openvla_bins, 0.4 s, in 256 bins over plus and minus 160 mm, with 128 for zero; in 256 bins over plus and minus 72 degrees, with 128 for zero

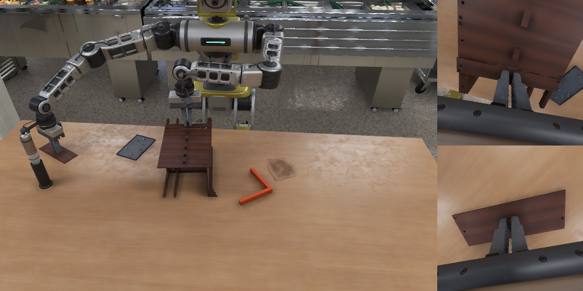R -663 16 1426, 1 79 61, -82 -34 45, 7. L -113 -87 1284, 3 80 60, -100 3 1, 7. Base. Camera 888, -1 -79 -61

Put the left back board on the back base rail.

128 128 128 128 128 128 0 128 130 129 128 128 128 0 128 128 128
